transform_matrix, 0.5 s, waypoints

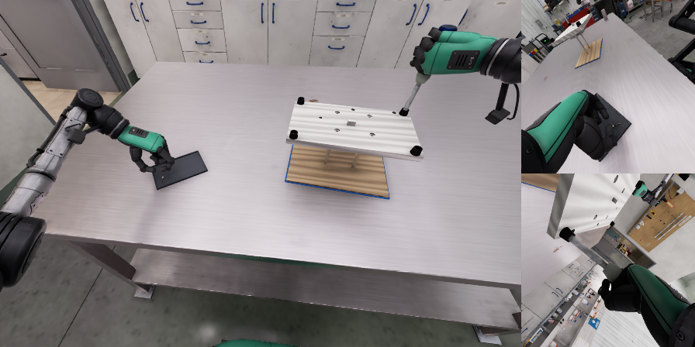R 742 -290 286, 99 7 -9, -8 98 -15, 0, tips 35 64 103, 20 39 66, 6 37 66, -9 34 62, -22 33 59. L 535 345 31, -17 -6 -98, -21 98 -2, 4, tips 18 -33 107, 18 -60 108, 6 -44 74, -10 -40 66, -22 -40 59. Base. Head 7 39. Camera 157 10 491, 65 9 -75, 11 -99 -2
right matrix: -0.075 -0.083 0.994 0.742 -0.161 0.984 0.070 -0.290 -0.984 -0.155 -0.087 0.286; gripper: 0.000; thumb: 0.035 0.064 0.103; index: 0.020 0.039 0.066; middle: 0.006 0.037 0.066; ring: -0.009 0.034 0.062; little: -0.022 0.033 0.059
left matrix: -0.963 -0.208 -0.172 0.535 -0.200 0.978 -0.061 0.345 0.180 -0.025 -0.983 0.031; gripper: 0.004; thumb: 0.018 -0.033 0.107; index: 0.018 -0.060 0.108; middle: 0.006 -0.044 0.074; ring: -0.010 -0.040 0.066; little: -0.022 -0.040 0.059
base: 0.000 0.000 0.000
head: 0.114 0.681

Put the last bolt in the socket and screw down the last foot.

right matrix: -0.065 -0.081 0.995 0.743 -0.163 0.984 0.070 -0.290 -0.984 -0.158 -0.077 0.280; thumb: 0.034 0.065 0.103; index: 0.020 0.046 0.056; middle: 0.006 0.046 0.061; ring: -0.010 0.042 0.056; little: -0.021 0.041 0.049
left matrix: -0.963 -0.199 -0.181 0.531 -0.199 0.980 -0.017 0.344 0.181 0.020 -0.983 0.016; gripper: 0.003; thumb: 0.018 -0.034 0.106; ring: -0.010 -0.040 0.065; little: -0.022 -0.040 0.060
